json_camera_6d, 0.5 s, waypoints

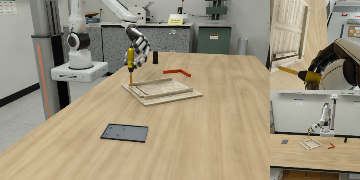R -17 -133 1118, -42 81 -41, 86 22 -46, 26, tips 21 41 177, 34 90 178, 9 86 178, -15 62 79, -32 59 72. Base. Camera 1167, -1 -94 -34
{"arm": {"position": [-0.017, -0.133, 1.118], "rotation": [0.283, 0.543, 0.791, 0.862, 0.218, -0.458], "gripper": 0.026, "thumb": [0.021, 0.041, 0.177], "index": [0.034, 0.090, 0.178], "middle": [0.009, 0.086, 0.178], "ring": [-0.015, 0.062, 0.079], "little": [-0.032, 0.059, 0.072]}, "base": [0.000, 0.000, 0.000]}

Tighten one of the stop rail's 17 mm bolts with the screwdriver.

{"arm": {"position": [-0.018, -0.129, 1.119], "rotation": [0.280, 0.542, 0.792, 0.863, 0.221, -0.455], "gripper": 0.009, "thumb": [0.025, 0.078, 0.163], "index": [0.031, 0.072, 0.172], "middle": [0.008, 0.070, 0.171], "ring": [-0.015, 0.061, 0.081], "little": [-0.031, 0.059, 0.074]}, "base": [0.000, 0.000, 0.000]}
